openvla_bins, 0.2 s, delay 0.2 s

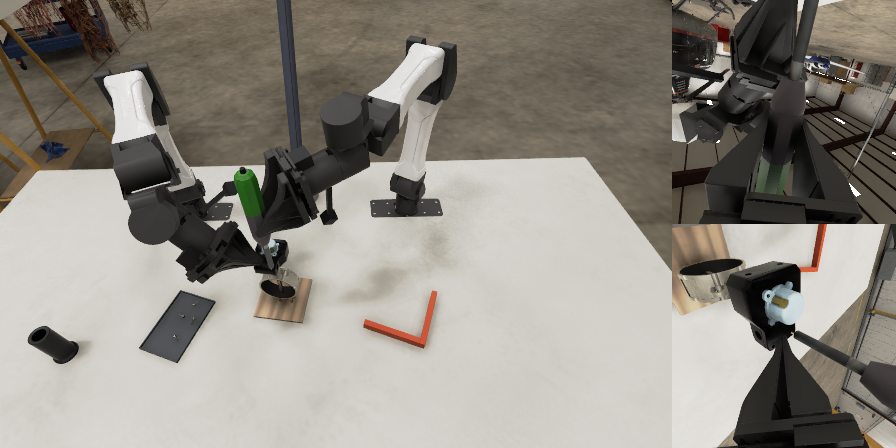R -145 64 639, 70 63 35, 70 -49 -52, 0. L -121 1 553, -87 46 -14, 44 66 -61, 30. Camera 717, -3 -66 -75

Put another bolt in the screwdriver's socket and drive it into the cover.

128 128 128 128 128 128 2 128 129 129 128 128 128 69
